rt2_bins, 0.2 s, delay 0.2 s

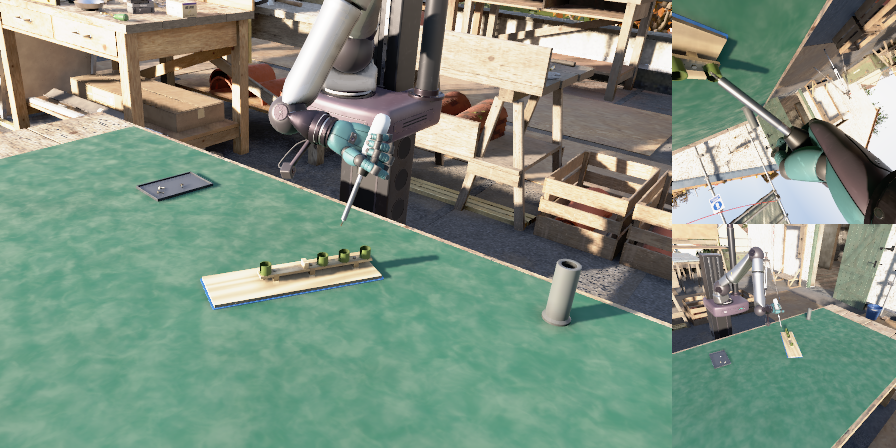R 385 345 199, 34 93 14, -79 37 -49, 0, tips 35 65 101, 20 38 68, 6 37 68, -9 32 64, -22 31 61. Base. Camera 1290 919 604, -71 -54 -44, -62 78 5

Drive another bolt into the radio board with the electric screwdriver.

0 144 136 127 133 151 112 255 128 128 128 128 128 128 128 128 128 128 128 128 128 128 128 128 128 128
